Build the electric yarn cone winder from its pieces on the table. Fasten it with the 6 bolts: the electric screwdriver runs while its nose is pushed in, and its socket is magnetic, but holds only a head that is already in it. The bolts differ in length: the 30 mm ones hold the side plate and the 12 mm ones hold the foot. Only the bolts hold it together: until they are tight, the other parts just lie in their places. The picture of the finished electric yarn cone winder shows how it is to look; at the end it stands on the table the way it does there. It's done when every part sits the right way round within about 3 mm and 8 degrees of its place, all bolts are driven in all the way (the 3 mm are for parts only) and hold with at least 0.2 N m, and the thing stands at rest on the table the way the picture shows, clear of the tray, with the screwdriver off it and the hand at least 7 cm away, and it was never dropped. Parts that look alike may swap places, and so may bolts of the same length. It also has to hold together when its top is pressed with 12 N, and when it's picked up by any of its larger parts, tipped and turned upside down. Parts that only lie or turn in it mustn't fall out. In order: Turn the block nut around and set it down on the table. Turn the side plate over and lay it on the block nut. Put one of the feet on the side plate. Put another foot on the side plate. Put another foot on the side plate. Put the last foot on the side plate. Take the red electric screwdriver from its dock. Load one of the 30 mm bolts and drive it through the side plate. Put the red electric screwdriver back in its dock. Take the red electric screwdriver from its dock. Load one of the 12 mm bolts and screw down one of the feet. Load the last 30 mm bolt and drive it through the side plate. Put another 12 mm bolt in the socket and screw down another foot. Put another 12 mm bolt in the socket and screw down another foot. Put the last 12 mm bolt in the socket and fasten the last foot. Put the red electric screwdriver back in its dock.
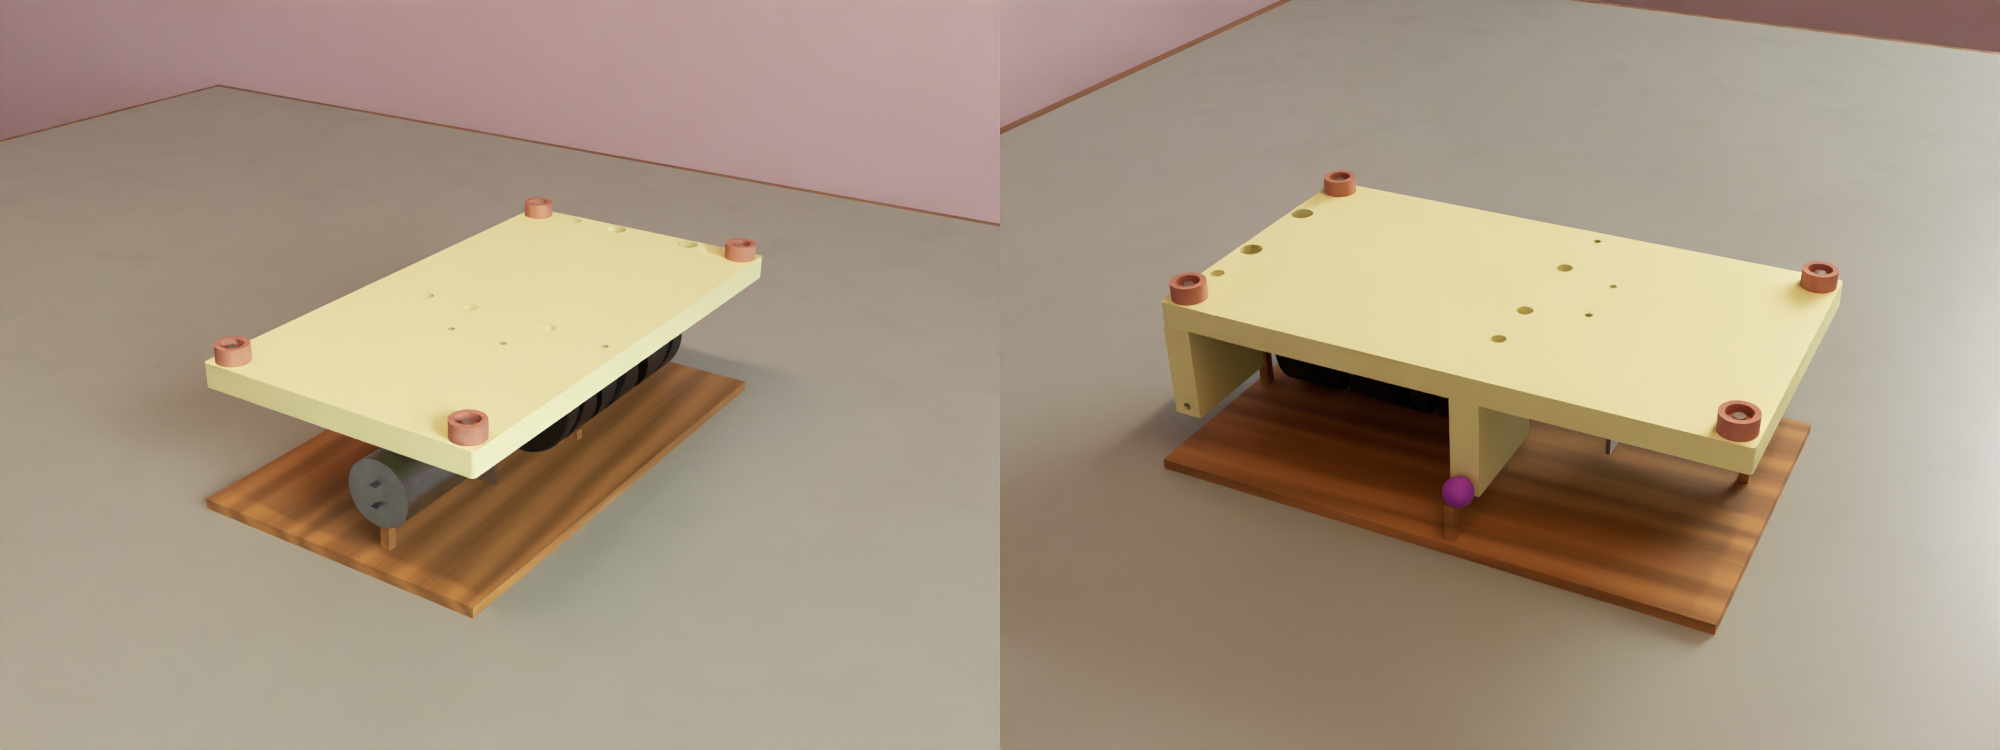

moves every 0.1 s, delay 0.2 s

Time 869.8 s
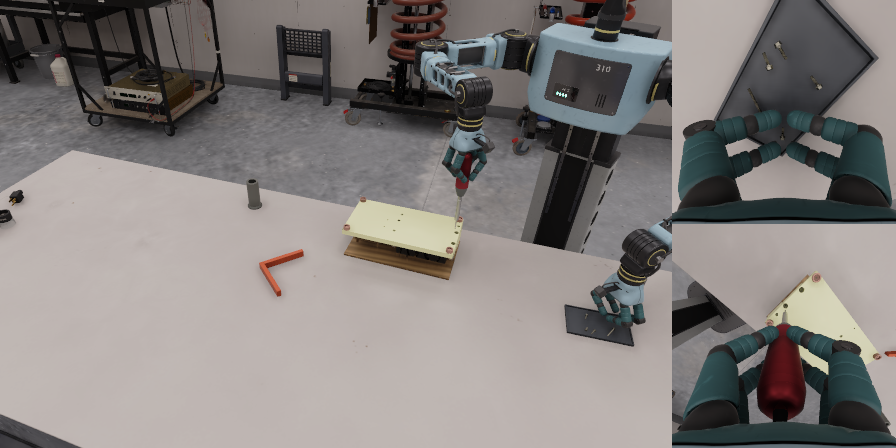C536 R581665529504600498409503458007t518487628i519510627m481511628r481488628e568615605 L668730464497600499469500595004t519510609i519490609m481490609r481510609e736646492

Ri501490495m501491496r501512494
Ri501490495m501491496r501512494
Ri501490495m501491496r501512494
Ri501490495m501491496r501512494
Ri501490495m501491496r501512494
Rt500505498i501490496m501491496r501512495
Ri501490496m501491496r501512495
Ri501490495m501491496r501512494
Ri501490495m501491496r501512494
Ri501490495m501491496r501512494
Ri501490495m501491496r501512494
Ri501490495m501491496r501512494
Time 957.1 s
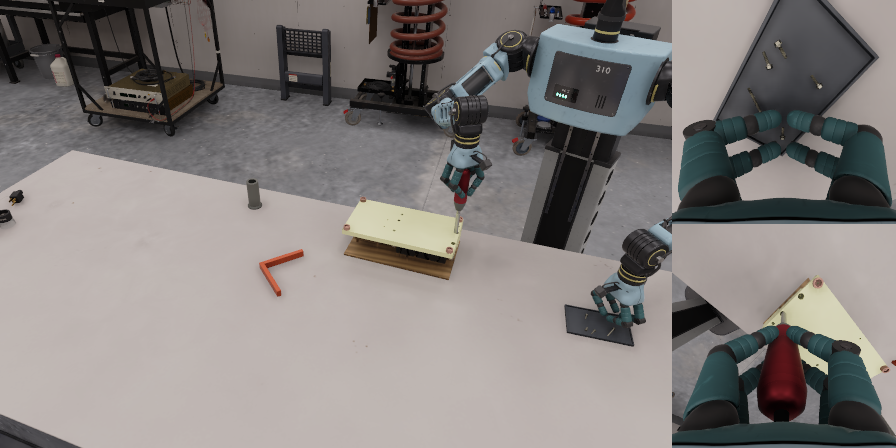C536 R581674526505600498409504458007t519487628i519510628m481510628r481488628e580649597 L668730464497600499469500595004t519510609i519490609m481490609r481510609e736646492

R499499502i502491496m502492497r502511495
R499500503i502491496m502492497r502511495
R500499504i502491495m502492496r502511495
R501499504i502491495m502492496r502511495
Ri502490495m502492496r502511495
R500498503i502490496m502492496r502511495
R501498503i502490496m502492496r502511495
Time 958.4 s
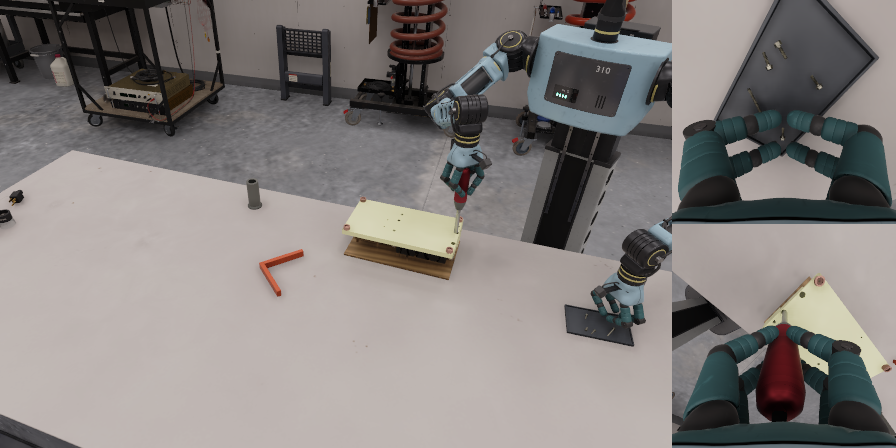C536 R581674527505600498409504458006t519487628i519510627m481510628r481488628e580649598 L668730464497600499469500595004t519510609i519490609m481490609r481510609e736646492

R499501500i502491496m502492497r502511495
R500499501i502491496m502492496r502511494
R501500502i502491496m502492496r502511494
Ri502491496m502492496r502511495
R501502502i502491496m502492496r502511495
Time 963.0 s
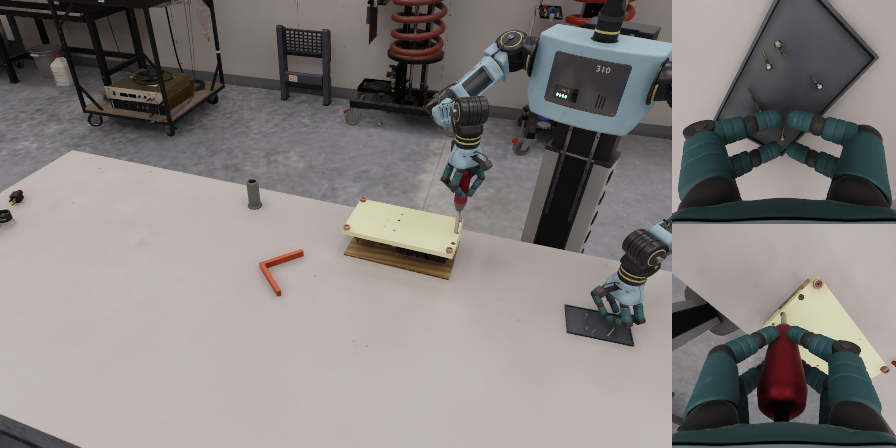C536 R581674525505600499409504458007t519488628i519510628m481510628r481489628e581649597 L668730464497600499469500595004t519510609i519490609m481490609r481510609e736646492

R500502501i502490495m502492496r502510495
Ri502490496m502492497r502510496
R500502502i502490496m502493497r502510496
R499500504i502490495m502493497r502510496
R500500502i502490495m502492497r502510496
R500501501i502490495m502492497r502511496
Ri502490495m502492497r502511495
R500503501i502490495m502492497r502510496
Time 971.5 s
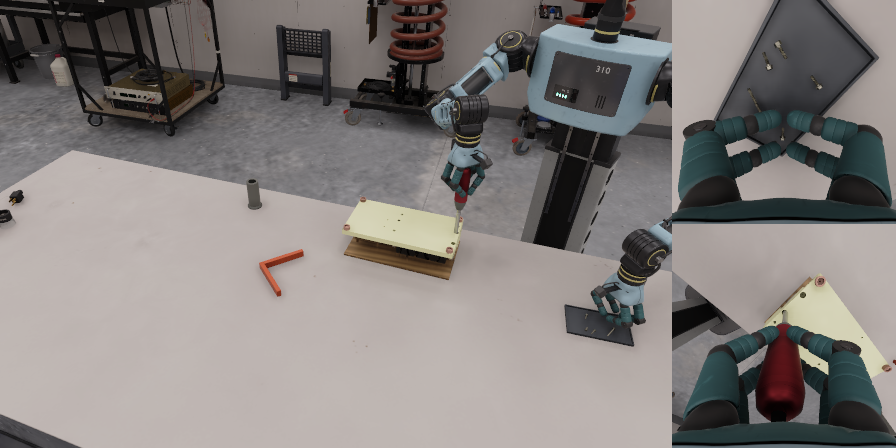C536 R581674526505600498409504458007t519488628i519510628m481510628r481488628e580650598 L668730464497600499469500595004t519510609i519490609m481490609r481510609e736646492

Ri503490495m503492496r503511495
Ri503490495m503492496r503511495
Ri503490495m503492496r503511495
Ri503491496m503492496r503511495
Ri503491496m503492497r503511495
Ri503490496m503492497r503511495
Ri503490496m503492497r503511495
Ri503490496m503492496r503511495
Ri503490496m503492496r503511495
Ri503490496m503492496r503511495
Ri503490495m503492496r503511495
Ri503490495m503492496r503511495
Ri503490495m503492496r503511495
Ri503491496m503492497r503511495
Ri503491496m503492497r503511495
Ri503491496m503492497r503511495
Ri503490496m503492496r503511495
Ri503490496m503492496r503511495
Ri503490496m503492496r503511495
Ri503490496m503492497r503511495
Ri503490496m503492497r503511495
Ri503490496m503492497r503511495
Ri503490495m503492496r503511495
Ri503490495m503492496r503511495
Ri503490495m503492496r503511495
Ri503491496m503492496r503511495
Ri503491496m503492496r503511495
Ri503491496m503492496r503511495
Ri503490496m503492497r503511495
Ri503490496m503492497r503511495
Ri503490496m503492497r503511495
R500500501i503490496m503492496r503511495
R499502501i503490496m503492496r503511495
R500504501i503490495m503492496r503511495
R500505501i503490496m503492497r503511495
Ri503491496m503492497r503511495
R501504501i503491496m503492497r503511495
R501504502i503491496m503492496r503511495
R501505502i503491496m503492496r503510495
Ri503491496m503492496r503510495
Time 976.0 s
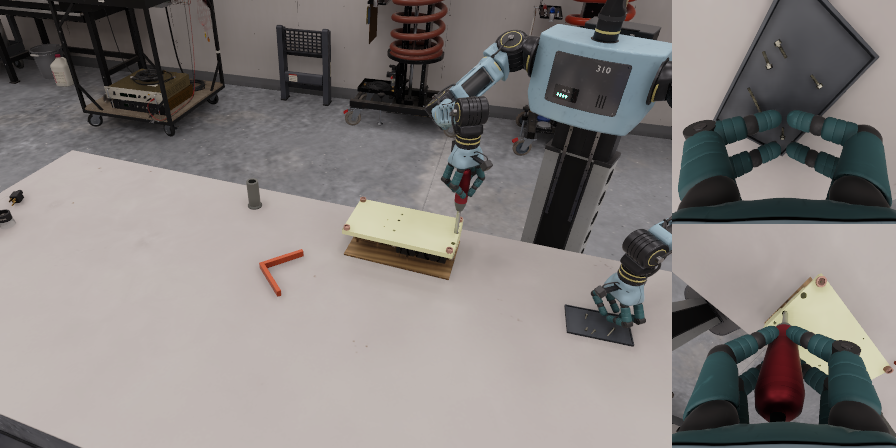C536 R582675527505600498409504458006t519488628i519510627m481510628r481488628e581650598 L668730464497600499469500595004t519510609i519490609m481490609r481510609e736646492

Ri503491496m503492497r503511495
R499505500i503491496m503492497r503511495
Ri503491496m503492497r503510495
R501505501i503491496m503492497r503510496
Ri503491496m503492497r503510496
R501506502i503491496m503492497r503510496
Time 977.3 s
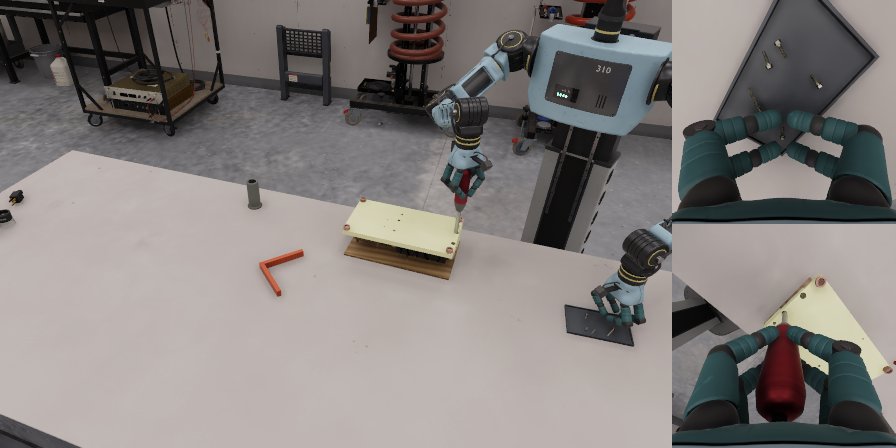C536 R582676526505600498409504458006t519488628i519510627m481510628r481489628e581650598 L668730464497600499469500595004t519510609i519490609m481490609r481510609e736646492

Ri503491497m503492497r503510496
R499505502i503491497m503492497r503510496
Ri503491497m503492497r503510496
Ri503491496m503492497r503510496
Ri503491496m503492497r503510496
Ri503491496m503492497r503510496
Ri503491497m503492497r503510496
R500506501i503491497m503492497r503510496
Ri503491497m503492497r503510496
R500505501i503491496m503492497r503510496
Ri503491496m503492497r503510496
Ri503491496m503492497r503510496
Ri503491497m503492497r503510496
Ri503491497m503492497r503510496
R500506502i503491497m503492497r503510496
Ri503491496m503492497r503510496
Ri503491496m503492497r503510496
R499505502i503491496m503492497r503510496
Ri503491497m503492497r503510496
Ri503491497m503492497r503510496
R499506502i503491497m503492497r503510496
Ri503491496m503492497r503510496
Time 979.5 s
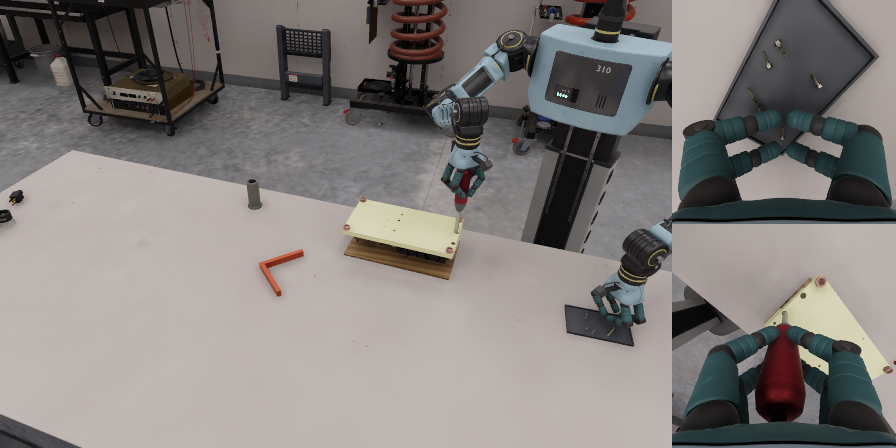C536 R582676526505600498409504458006t519488628i519510627m481510628r481489628e581650598 L668730464497600499469500595004t519510609i519490609m481490609r481510609e736646492

Ri503491496m503492497r503510496
R500505501i503491496m503492497r503510496
Ri503491497m503492497r503510496
R500506501i503491497m503492497r503510496
Ri503491497m503492497r503510496
Ri503491496m503492497r503510496
R499505502i503491496m503492497r503510496
Ri503491496m503492497r503510496
R499506502t499505498i503491497m503492497r503510496
Ri503491497m503492497r503510496
Ri503491497m503492497r503510496
Ri503491496m503492497r503510496
Ri503491496m503492497r503510496
Ri503491496m503492497r503510496
Ri503491497m503492497r503510496
Ri503491497m503492497r503510496
R500505501i503491497m503492497r503510496
Ri503491496m503492497r503510496
Ri503491496m503492497r503510496
R500506502i503491496m503492497r503510496
Ri503491497m503492497r503510496
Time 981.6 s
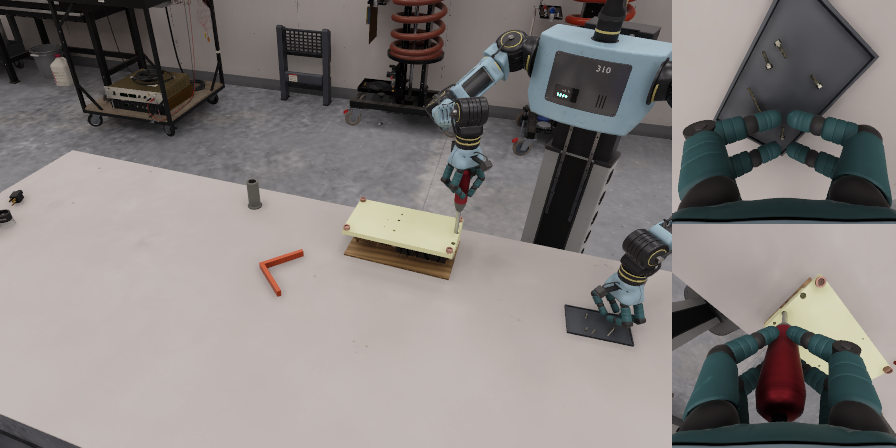C536 R582676526505600498409504458006t519488628i519510627m481510628r481489628e581650598 L668730464497600499469500595004t519510609i519490609m481490609r481510609e736646492

Ri503491497m503492497r503510496
Ri503491497m503492497r503510496
Ri503491496m503492497r503510496
Ri503491496m503492497r503510496
Ri503491496m503492497r503510496
Ri503491497m503492497r503510496
Ri503491497m503492497r503510496
Ri503491497m503492497r503510496
Ri503491496m503492497r503510496
Ri503491496m503492497r503510496
Ri503491496m503492497r503510496
Ri503491497m503492497r503510496
Ri503491497m503492497r503510496
Ri503491497m503492497r503510496
Ri503491496m503492497r503510496
Ri503491496m503492497r503510496
Ri503491496m503492497r503510496e504505500
Ri503491497m503492497r503510496
Ri503491497m503492497r503510496
Ri503491497m503492497r503510496
Ri503491496m503492497r503510496
Ri503491496m503492497r503510496
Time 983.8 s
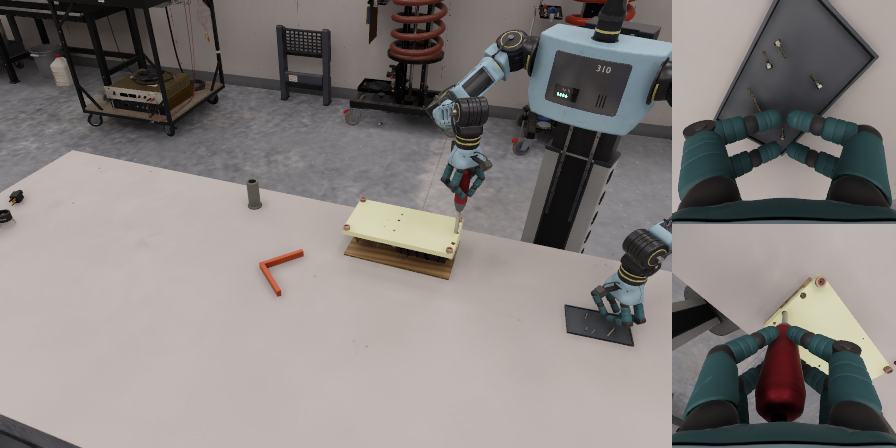C536 R582676527505600498409503458006t519488628i519510627m481510628r481489628e581651598 L668730464497600499469500595004t519510609i519490609m481490609r481510609e736646492

Ri503491496m503492497r503510496
Ri503491497m503492497r503510496
Ri503491497m503492497r503510496
Ri503491497m503492497r503510496
Ri503491496m503492497r503510496
Ri503491496m503492497r503510496
Ri503491496m503492497r503510496
Ri503491497m503492497r503510496
Ri502491497m503492497r503510496
Ri502491497m503492497r503510496
Ri502491496m503492497r503510496
Ri502491496m503492497r503510496
Ri502491496m503492497r503510496
Ri502491497m503492497r503510496
Ri502491497m503492497r502510496
Ri502491497m503492497r502510496
Ri502491496m503492497r502510496
R499504502i502491496m503492497r502510496
R500501502i502491496m503492497r502510496
R500498502i502491497m502492497r502510496e496495502
R500497502i502491497m502492497r502510496
R500497502i502491497m502492497r502510496e494492502
Ri502491496m502492496r502510495
Ri502491496m502492496r502511495
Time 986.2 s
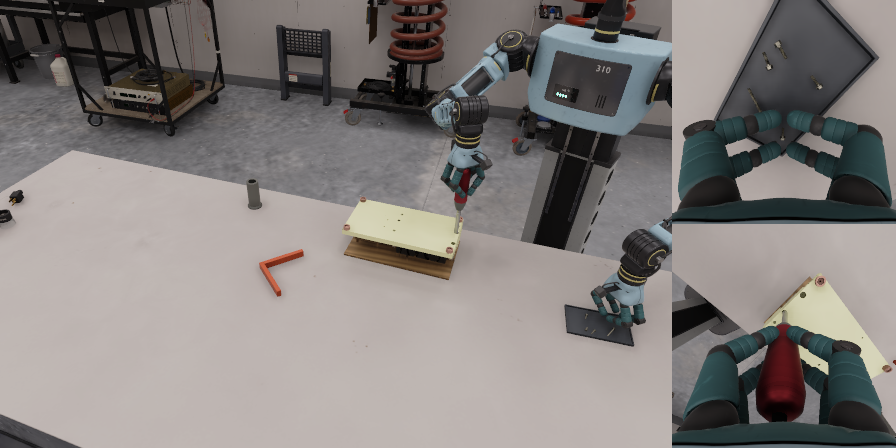C536 R581675527505600498409504458007t519488628i519510627m481510628r481488628e580649598 L668730464497600499469500595004t519510609i519490609m481490609r481510609e736646492

Ri502491496m502492496r502511495
Ri502491496m502492497r502511496
Ri502491496m502492497r502511496
Ri502491496m502492497r502511496
Ri502491496m502492496r502511495
Ri502491496m502492496r502511495
Ri502491496m502492496r502511495
Ri502491496m502492496r502511495
Ri502491496m502492496r502511495
Ri502491496m502492496r502511495
Ri502491496m502492496r502511495
Ri502491496m502492496r502511495
Ri502491496m502492497r502511495
Ri502491496m502492497r502511495
Ri502491496m502492497r502511495
Ri502491496m502492496r502511495
Ri502491496m502492496r502511495
Ri502491496m502492496r502511495
Ri502491496m502492496r502511495
Ri502491496m502492497r502511495
Ri502491496m502492497r502511495
Ri502491496m502492497r502511495
Ri502491496m502492496r502511495
Ri502491496m502492496r502511495
Ri502491496m502492496r502511495
Ri502491496m502492497r502511495
Ri502491496m502492497r502511495
Ri502491496m502492497r502511495
Ri502491496m502492497r502511495
Ri502491496m502492497r502511495
Ri502491496m502492497r502511495
Ri502491496m502492497r502511495
Ri502491496m502492497r502511495
Ri502491496m502492496r502511495
Ri502491496m502492496r502511495
Ri502491496m502492496r502511495
Ri502491496m502492497r502511495
Ri502491496m502492497r502511495
Ri502491496m502492497r502511495
Ri502491496m502492496r502511494
Ri502491496m502492496r502511494
Ri502491496m502492496r502511494
Ri502491496m502492497r502511495
Ri502491496m502492497r502511495
R500502501i502491496m502492497r502511495
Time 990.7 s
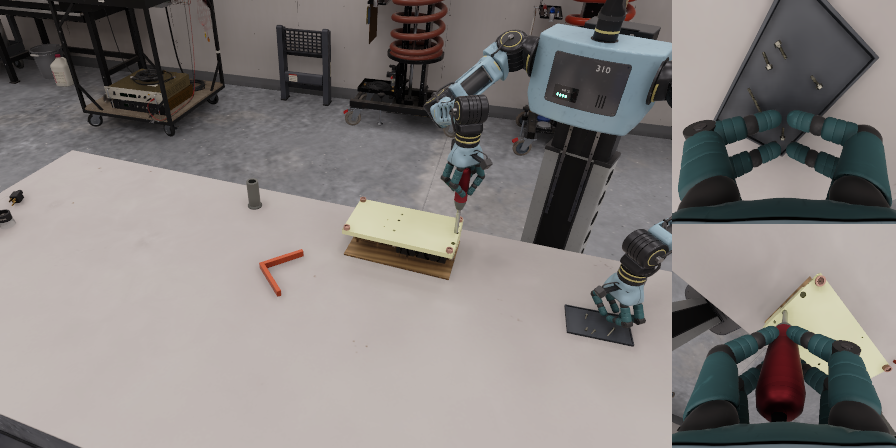C536 R581674527505600498409504458007t519488628i519510627m481511628r481489628e580649598 L668730464497600499469500595004t519510609i519490609m481490609r481510609e736646492

R500504501i502491496m502492496r502511495
R501504501i502491496m502492496r502511495
R501504502i502491496m502492496r502511495
R501504502i502491496m502492497r502511495
R500505502i502491496m502492497r502511495
Ri502491496m502492497r502511495
R499504503i502491496m502492497r502511495
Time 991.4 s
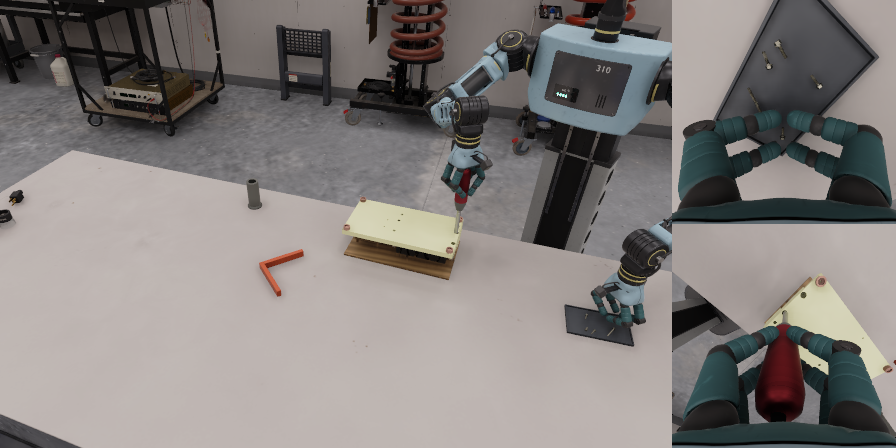C536 R582675527505600498409504458006t519488628i519510627m481510628r481489628e580649599 L668730464497600499469500595004t519510609i519490609m481490609r481510609e736646492

R499505502i502491496m502492497r502511495
Rt499504499i502491496m502492497r502511495
R499505501i502491496m502492497r502511495
R499505500i502491496m502492496r502511495
Ri502491497m502492497r502511495
R500506500i502491497m502492497r502511495
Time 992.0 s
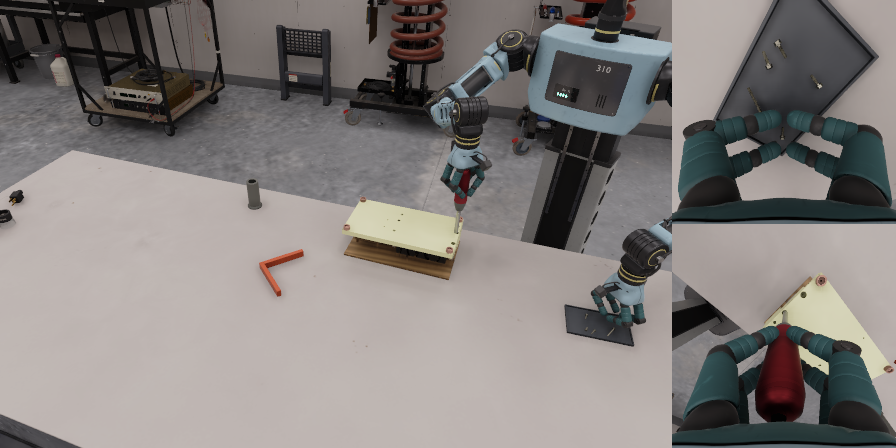C536 R582676527505600498409504458006t519488628i519510627m481510628r481489628e580649599 L668730464497600499469500595004t519510609i519490609m481490609r481510609e736646492

Ri502491496m502492497r502511495
R501506501i502491496m502492497r502511495
Ri502491496m502492497r502511495
R500506502i502491496m502492497r502511495
Ri502491496m502492497r502511495
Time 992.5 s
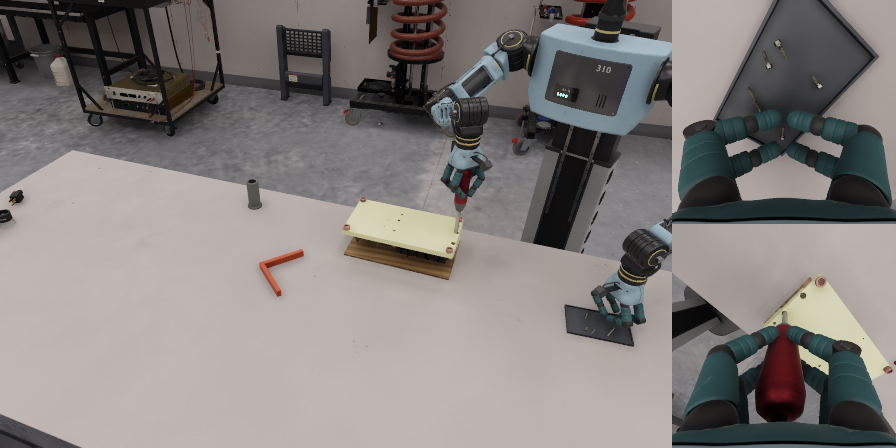C536 R582676526505600498409504458007t519487628i519510627m481510627r481489628e580649598 L668730464497600499469500595004t519510609i519490609m481490609r481510609e736646492

Ri502491496m502492497r502511495
R499506502t499505498i502491496m502492497r502511495
Ri502491497m502492497r502511496
Ri502491497m502492497r502511496
Ri502491497m502492497r502511496
Ri502491497m502492497r502511496
Ri502491497m502492497r502511496
Ri502491496m502492497r502511495
Ri502491496m502492497r502511495
Ri502491496m502492497r502511495
Ri502491497m502492497r502511496
Ri502491497m502492497r502511496
Ri502491497m502492497r502511496
Ri502491497m502492497r502511495
Ri502491497m502492497r502511495
Ri502491497m502492497r502511495
Ri502491497m502492497r502511496
Ri502491497m502492497r502511496
Ri502491496m502492497r502511495
Ri502491496m502492497r502511495
Ri502491496m502492497r502511495
Ri502491497m502492497r502511496
Ri502491497m502492497r502511496
Ri502491497m502492497r502511496
Ri502491497m502492497r502511495
Ri502491496m502492497r502511495
Ri502491496m502492497r502511495
Ri502491496m502492497r502511495
R500505502i502491497m502492497r502511496
Ri502491497m502492497r502511496
R499506502i502491497m502492497r502511496
Ri502491497m502492497r502511495
Ri502491496m502492497r502511495
Ri502491496m502492497r502511495
Ri502491496m502492497r502511495
Ri502491497m502492497r502511495
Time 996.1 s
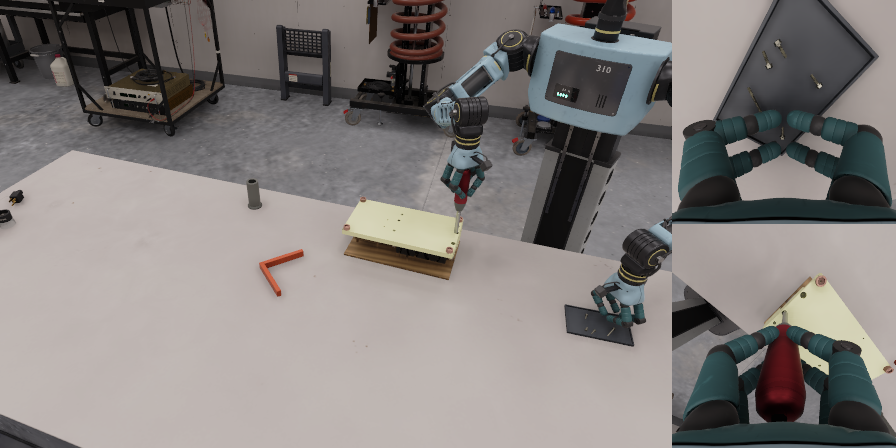C536 R582676527505600498409504458006t518488628i519510627m481510627r481489628e580649599 L668730464497600499469500595004t519510609i519490609m481490609r481510609e736646492

Ri502491497m502492497r502511495
Ri502491497m502492497r502511495
Ri502491497m502492497r502511496
Ri502491497m502492497r502511496
Ri502491497m502492497r502511496
Ri502491496m502492497r502511495
Ri502491496m502492497r502511495
R500505501i502491496m502492497r502511495
R500506501i502491497m502492497r502511495
Ri502491497m502492497r502511495
Ri502491497m502492497r502511495
Ri502491496m502492497r502511495
Ri502491496m502492497r502511495
Ri502491496m502492497r502511495
Ri502491497m502492497r502511496
Ri502491497m502492497r502511496
Ri502491497m502492497r502511495
Ri502491497m502492497r502511495
Ri502491497m502492497r502511495
Ri502491496m502492497r502511495
Ri502491496m502492497r502511495
Ri502491496m502492497r502511495
Ri502491497m502492497r502511496
Ri502491497m502492497r502511496
Ri502491497m502492497r502511496
Ri502491496m502492497r502511495
Ri502491496m502492497r502511495
Ri502491496m502492497r502511495
Ri502491497m502492497r502511495
Ri502491497m502492497r502511495
Ri502491497m502492497r502511495
Ri502491497m502492497r502511496e508510498
Ri502491497m502492497r502511496
Ri502491496m502492497r502511495
Ri502491496m502492497r502511495
Ri502491496m502492497r502511495
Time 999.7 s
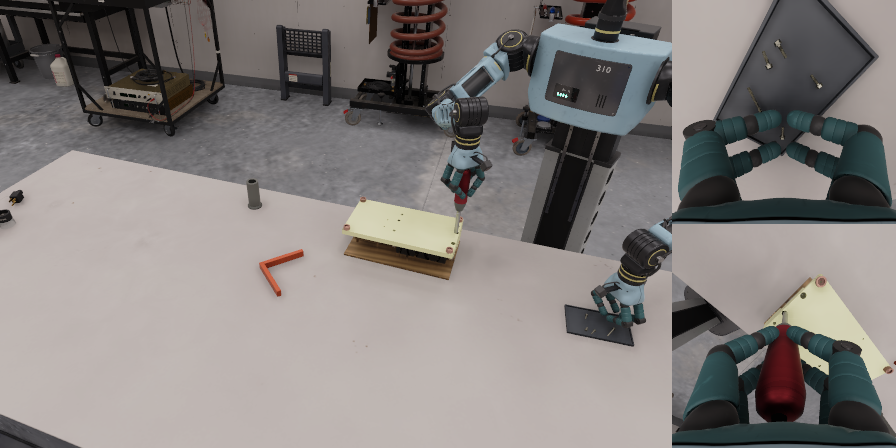C536 R582676527505600498409504458006t518488628i519510627m481510627r481489628e581651598 L668730464497600499469500595004t519510609i519490609m481490609r481510609e736646492

Ri502491497m502492497r502511496
Ri502491497m502492497r502511495
Ri502491497m502492497r502511495
Ri502491496m502492497r502511495
Ri502491496m502492497r502511495
Ri502491496m502492497r502511495
Ri502491497m502492497r502511496
Ri502491497m502492497r502511496
Ri502491497m502492497r502511496
Ri502491496m502492497r502511495
Ri502491496m502492497r502511495
Ri502491496m502492497r502511495
Ri502491497m502492497r502511495
Ri502491497m502492497r502511495
Ri502491497m502492497r502511495
Ri502491496m502492497r502511495
Ri502491496m502492497r502511495
Ri502491496m502492497r502511495
Ri502491497m502492497r502511496
Ri502491497m502492497r502511496
Ri502491497m502492497r502511496
Rt500504499i502491496m502492497r502511495
Ri502491496m502492497r502511495
Ri502491496m502492497r502511495
Ri502491497m502492497r502511495
R499503502i502491497m502492497r502511495
R499499502i502491497m502492497r502511495e496496502
R499497502i502491496m502492497r502511495
R500496501i502491496m502492497r502511495e494492502
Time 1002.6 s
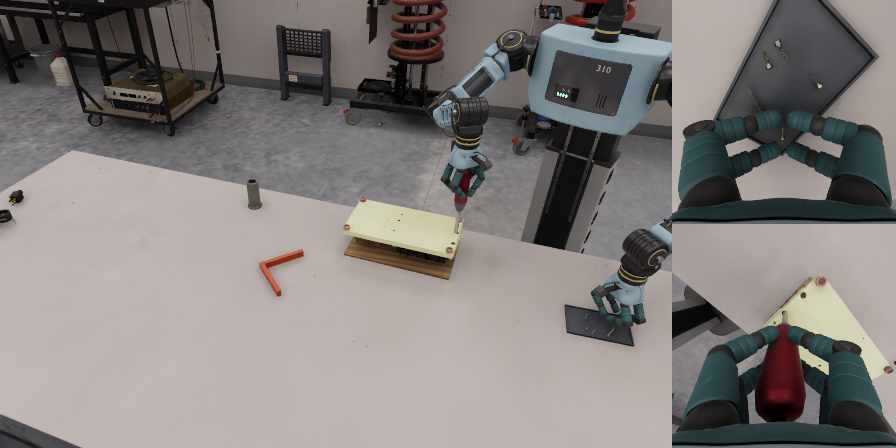C536 R582675527505600498409504458007t519488628i519510627m481510627r481489628e581651598 L668730464497600499469500595004t519510609i519490609m481490609r481510609e736646492

Ri502491496m502492497r502511495
Ri502491496m502492497r502511495
R500500502i502491496m502492497r502511495
Ri502491496m502492496r502511495
Ri502491496m502492496r502511495
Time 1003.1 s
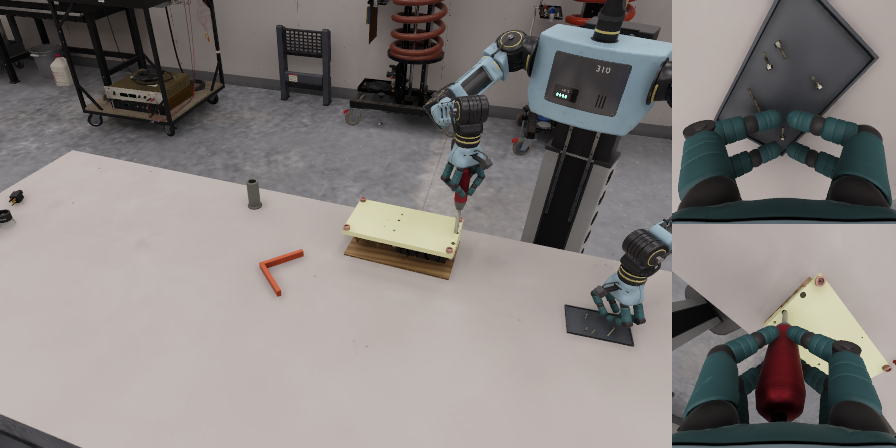C536 R581674527505600498409504458007t519488628i519510627m481510628r481488628e580649598 L668730464497600499469500595004t519510609i519490609m481490609r481510609e736646492

Ri502491496m502492496r502511495
Ri502491496m502492497r502511495
Ri502491496m502492497r502511495
Ri502491496m502492497r502511495
Ri502491496m502492497r502511495
Ri502491496m502492497r502511495
Ri502491496m502492497r502511495
Ri502491496m502492496r502511495
Ri502491496m502492496r502511495
Ri502491496m502492496r502511495
Ri502491496m502492497r502511495
Ri502491496m502492497r502511495
Ri502491496m502492497r502511495
Ri502491496m502492497r502511495
Ri502491496m502492496r502511495
Ri502491496m502492496r502511495
Ri502491496m502492496r502511495
Ri502491496m502492497r502511495
Ri502491496m502492497r502511495
Ri502491496m502492497r502511495
Ri502491496m502492497r502511495
Rt499505498i502491496m502492496r502511495
Ri502491496m502492496r502511495
Ri502491496m502492496r502511495
Ri502490496m502492497r502511495
Ri502490496m502492497r502511495
Ri502491496m502492497r502511495
Ri502490496m502492497r502511495
Ri502490496m502492497r502511495
Ri502490496m502492497r502511495
Ri502490496m502492497r502511495
Ri502490496m502492497r502511495
Ri502490496m502492497r502511495
Ri502490496m502492496r502511495
R500501501i502490496m502492496r502511495
Ri502491496m502492496r502511495
R500500502i502491496m502492497r502511495
R501499502i502491496m502492497r502511495
Ri502490496m502492497r502511495
R500499501t499504499i502490496m502492497r502511495
R500498500i502490496m502492497r502511495
R500499500i502490495m502492496r502511495
R500500501t499505498i502490495m502492496r502511495
R500501501i502490495m502492496r502511495
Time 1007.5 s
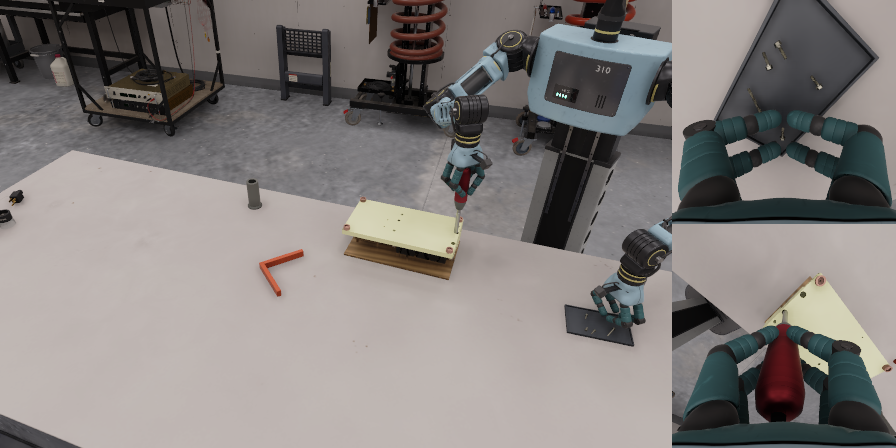C536 R581674527505600499409504458007t519487628i519510628m481510628r481488628e580649598 L668730464497600499469500595004t519510609i519490609m481490609r481510609e736646492

R500501502i502490496m502492497r502511495
Ri502490496m502492497r502511495
R500502502i502491496m502492497r502511495
R499501501i502490495m502492496r502511495
R498500502i502490495m502492496r502511495
R500500502i502490495m502492496r502511495
Ri502491496m502492497r502511495
R501501502i502491496m502492497r502511495
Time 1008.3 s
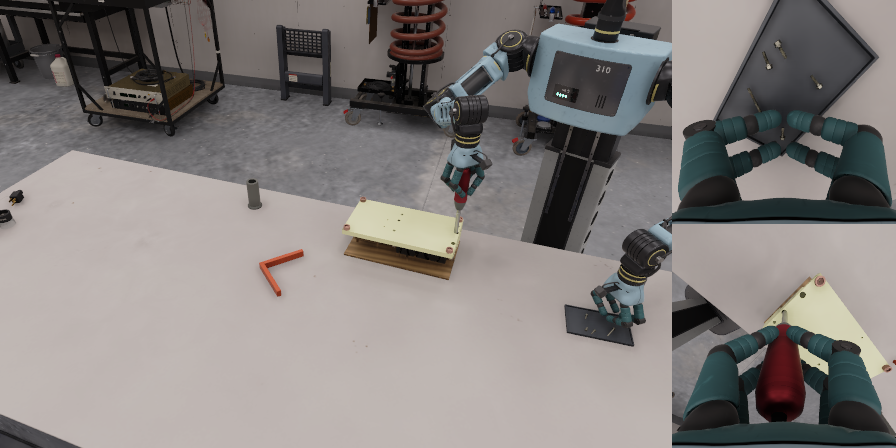C536 R581674527505600498409504458007t519488628i519510627m481510628r481488628e580649598 L668730464497600499469500595004t519510609i519490609m481490609r481510609e736646492

R501502501i502491496m502492497r502511495
Ri502490496m502492497r502511495
R500502502i502490496m502492497r502511495
R499500503i502490496m502492497r502511495
R500500502i502490495m502492496r502511495
R500501502i502490496m502492497r502511495
Ri502490496m502492497r502511495
